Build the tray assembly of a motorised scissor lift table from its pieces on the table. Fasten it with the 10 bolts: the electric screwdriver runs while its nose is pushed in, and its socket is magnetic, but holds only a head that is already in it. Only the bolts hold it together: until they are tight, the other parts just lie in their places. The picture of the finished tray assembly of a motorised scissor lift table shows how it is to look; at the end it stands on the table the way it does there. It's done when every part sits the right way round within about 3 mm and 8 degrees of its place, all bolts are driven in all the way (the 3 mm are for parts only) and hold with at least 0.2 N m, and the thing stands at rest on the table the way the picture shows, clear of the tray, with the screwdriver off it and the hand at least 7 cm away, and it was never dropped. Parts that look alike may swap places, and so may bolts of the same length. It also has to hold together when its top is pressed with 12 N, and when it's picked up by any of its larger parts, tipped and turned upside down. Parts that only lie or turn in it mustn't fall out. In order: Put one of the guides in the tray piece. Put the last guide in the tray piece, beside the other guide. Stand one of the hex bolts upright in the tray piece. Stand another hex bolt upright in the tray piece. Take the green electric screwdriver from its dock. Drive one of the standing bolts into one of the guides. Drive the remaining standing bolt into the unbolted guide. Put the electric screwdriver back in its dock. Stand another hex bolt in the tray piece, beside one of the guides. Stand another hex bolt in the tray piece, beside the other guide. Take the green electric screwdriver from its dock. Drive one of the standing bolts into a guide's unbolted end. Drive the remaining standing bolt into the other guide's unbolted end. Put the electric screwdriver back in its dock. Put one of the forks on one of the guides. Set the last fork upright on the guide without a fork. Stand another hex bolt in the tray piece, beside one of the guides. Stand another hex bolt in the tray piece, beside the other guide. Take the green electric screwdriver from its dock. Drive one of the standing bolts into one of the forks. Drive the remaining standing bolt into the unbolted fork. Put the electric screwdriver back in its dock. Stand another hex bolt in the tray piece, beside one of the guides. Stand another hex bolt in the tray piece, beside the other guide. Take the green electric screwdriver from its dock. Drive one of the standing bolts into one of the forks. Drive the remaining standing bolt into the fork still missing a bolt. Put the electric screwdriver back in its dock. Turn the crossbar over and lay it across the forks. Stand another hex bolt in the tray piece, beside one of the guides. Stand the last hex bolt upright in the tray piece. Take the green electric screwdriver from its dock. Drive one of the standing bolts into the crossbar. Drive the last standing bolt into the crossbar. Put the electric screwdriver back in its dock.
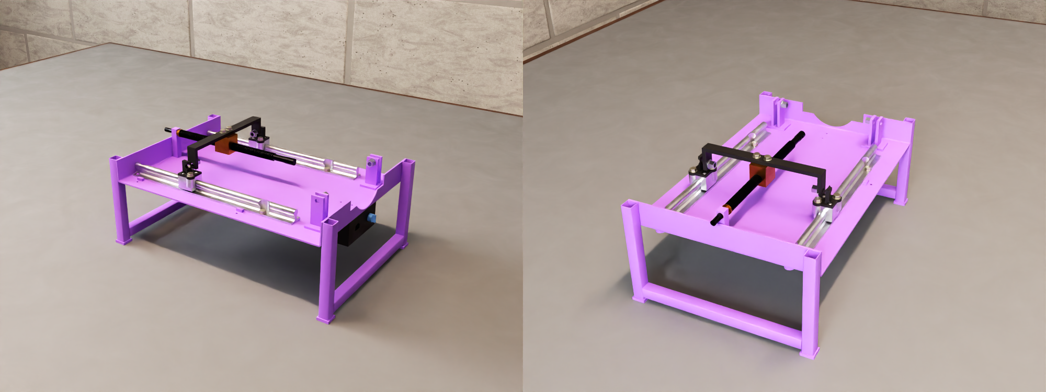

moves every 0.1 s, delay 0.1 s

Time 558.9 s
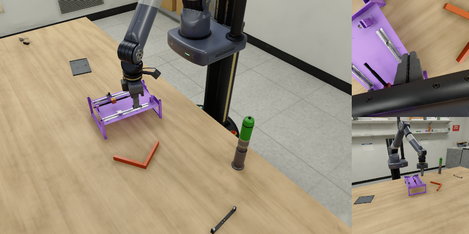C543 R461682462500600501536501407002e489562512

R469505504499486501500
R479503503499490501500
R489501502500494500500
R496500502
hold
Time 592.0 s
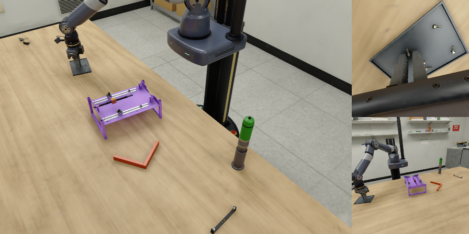C543 R375711577501600500498500600011e438596577

R500500500500500500489
hold
R501499500
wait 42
R501498500
R501496500
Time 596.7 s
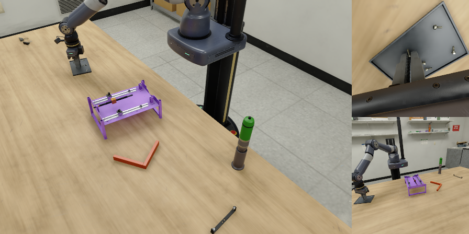C543 R375711577501600500498500600006e438596577

R501494499
R502490499
R506487496
R512486492501499498500
R519487486501497496500
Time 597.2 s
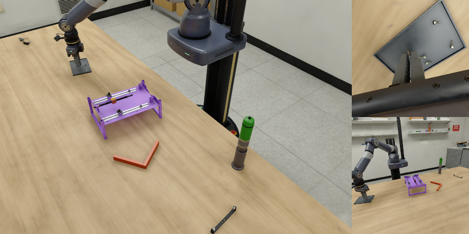C543 R378706575502600500498500600006e440591575

R526487481501496495500
R533486477502495493500
R537486474503495492500
R539487472502495491500
R540487471502494491500
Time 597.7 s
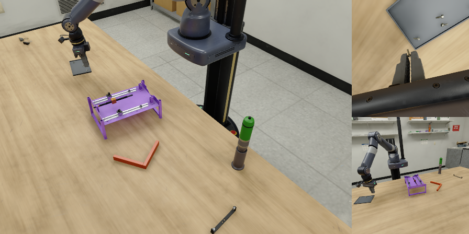C543 R395699562514599505488497599006e444579566

R540487470502494491500
R540487470502494491500
R541488470502494491500
R542489470502494491500
R541488470502494491500
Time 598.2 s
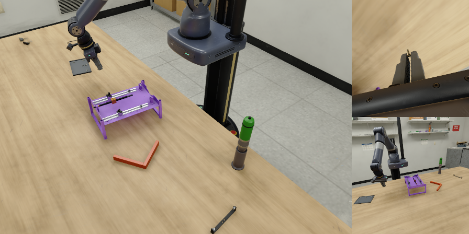C543 R417692545529595511476496597006e451571553

R541487470502494491500
R540487470502494491500
R540489470502494491500
R541489469502494491500
R542490469502494491500
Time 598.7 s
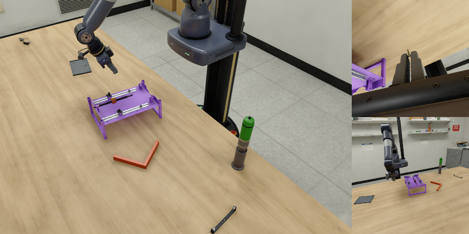C543 R439686528543588520464497593006e459567540

R542491469502494491500
R542492469502494491500
R539493471502494492500
R537493473502495492500
R531494477502496493500
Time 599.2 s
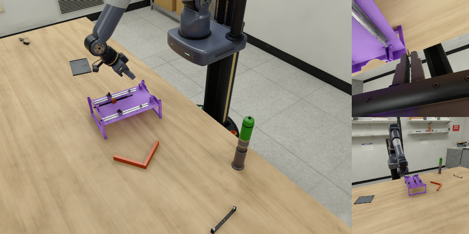C543 R461682511553580529453499588006e468567526

R521496486501497495500
R512498493
hold
hold
hold
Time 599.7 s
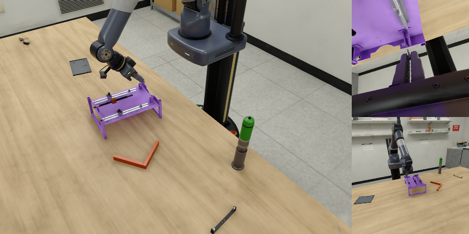C543 R467681506556577531451500587006e471568522

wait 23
R501500501
R501501502
R501503502
R500505502
R500505502
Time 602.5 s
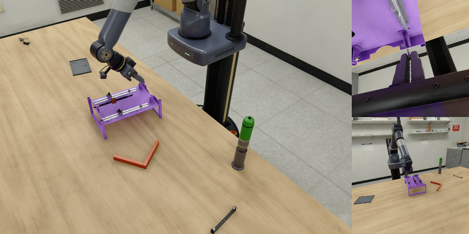C543 R467682506556577531451500587006e470569522

R500504501
R501503501
R501502501500500500514
R501501501500500500506
hold
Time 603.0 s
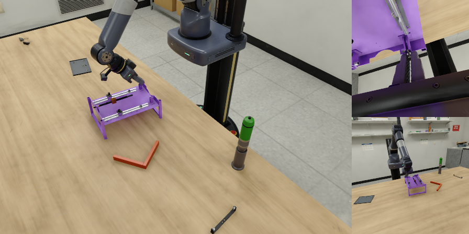C543 R467684506556577531451500587011e470570521

hold
hold
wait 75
R500498501
R499495501
R498492501
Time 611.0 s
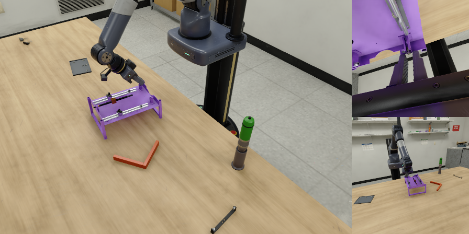C543 R467684507556577531451500587012e470569522

R497489500499499500500
R493490503498498501506
R487495508496497502500
R481503516494495504500
R475509522492493506500
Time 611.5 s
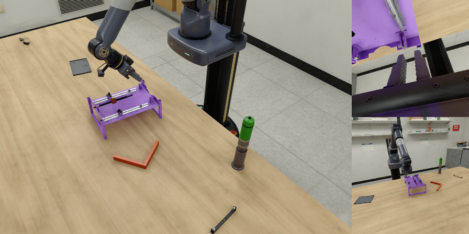C543 R462680509553579530448503585018e469566526

R470511527489491508500
R465512530488490509500
R464512531488490509500
R464512530488490509500
R464512529488490509500
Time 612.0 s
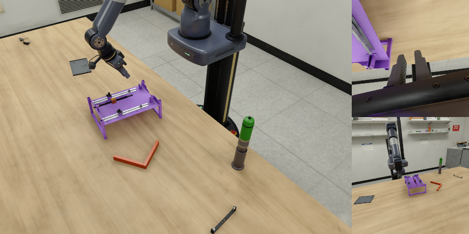C543 R444687524536591519433511573018e463563538

R464512528488490510500
R465512528488490509500
R463512529488490509500
R463512528488490509500
R466512526488490509500
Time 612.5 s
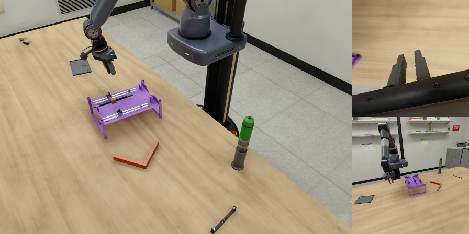C543 R424694540518598502418514556018e455565554

R468511525488491509500
R470510525489491509500
R471509525490491508500
R472508524490492507500
R471508524490492508500
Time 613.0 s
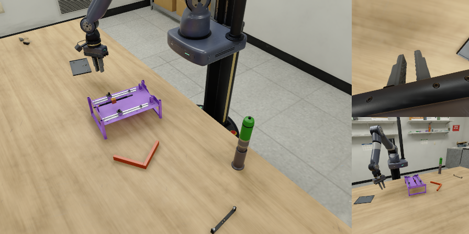C543 R407700553504598483408510538018e448571569

R469509524490491508500
R469509523490491508500
R471509522489492508500
R476508519491493506500
R484505514494495504500
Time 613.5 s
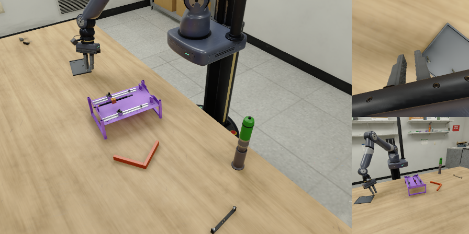C543 R391705566495593464403503522018e443583584

R492502506497498503500
hold
hold
hold
hold
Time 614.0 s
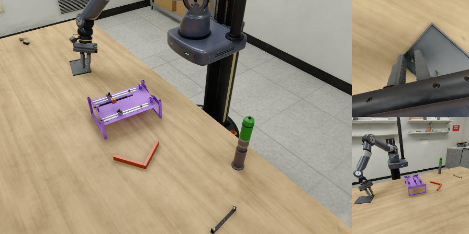C543 R387707569493591460402501519018e442585586

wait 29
R500501501
R500502501500500500493
R500504500
R500506499
R500506499
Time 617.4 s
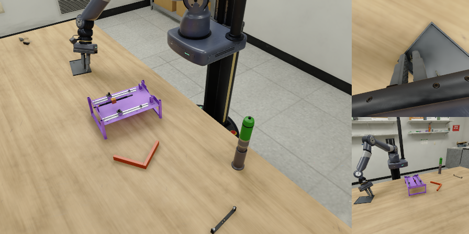C543 R387709569493591460402501519011e441587586

R501504500
R501503501
hold
hold
R501500500500500500489
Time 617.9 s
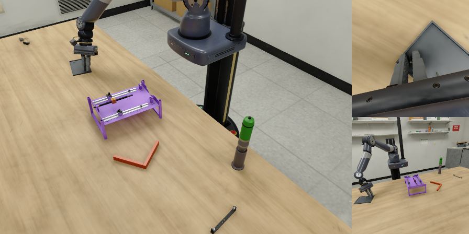C543 R387710569493591460402501519011e441588586

hold
hold
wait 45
R501498500
R501495500
R501490499
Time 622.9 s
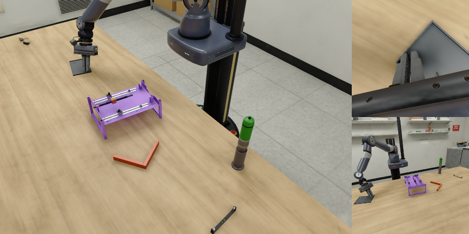C543 R387710569493591460402501519006e441588586

R502486498501501500500
R508484493502502499500
R515483487502503498500
R523481479504505497500
R529480474505507497500
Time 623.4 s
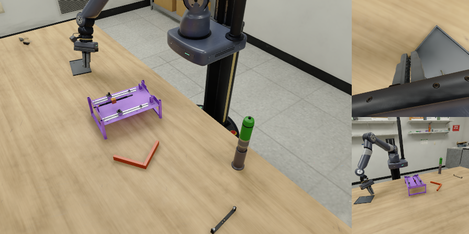C543 R391702565493593463403502523006e445577581

R532479470506508496500
R533479469506509495500
R534480468506509495500
R535482466506509495500
R535484465506509495500
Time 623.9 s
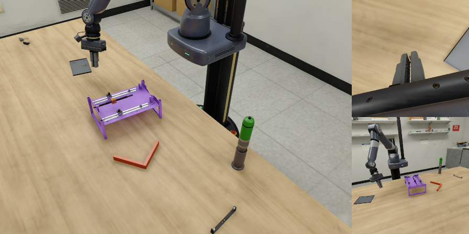C543 R409691547496597475408506539006e456560565

R535487467506509496500
R535489468506508496500
R535490468506508495500
R535491467506509495500
R535492467506510495500
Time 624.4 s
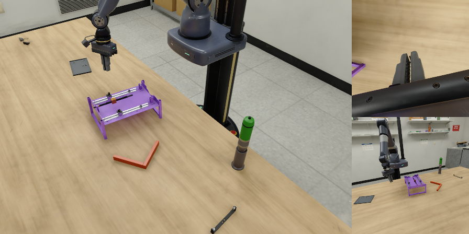C543 R428685529501599487416507554006e467552550

R536492467506510495500
R537491468506509495500
R538492468506509495500
R538494466506510495500
R538496464506510495500
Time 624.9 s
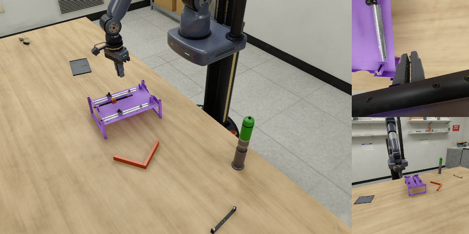C543 R448681510508600499428506569006e479550536

R539498463507510495500
R538501463507510495500
R537504465506510495500
R536505467506510495500
R533505470505509495500
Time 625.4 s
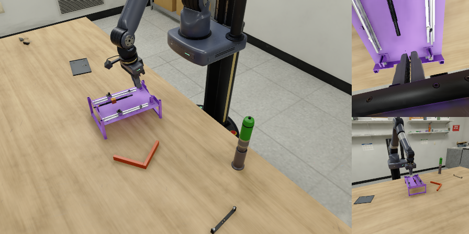C543 R468681490517598510443502582006e488555521

R524504479503506496500
R514502489502504498500
R506500496
hold
hold
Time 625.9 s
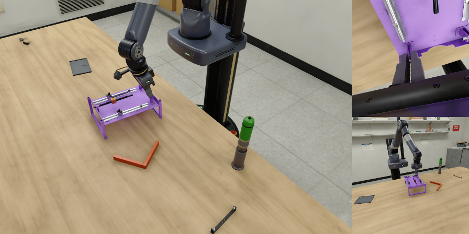C543 R477683481523596513451499587006e490558516

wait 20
R501500501
hold
R501502502
R501503502
R501504502
R501504502
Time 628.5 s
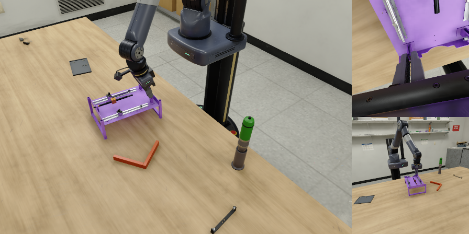C543 R477684481523597513451499587006e490558515

hold
R500501501500500500514
R500501501500500500506
hold
hold
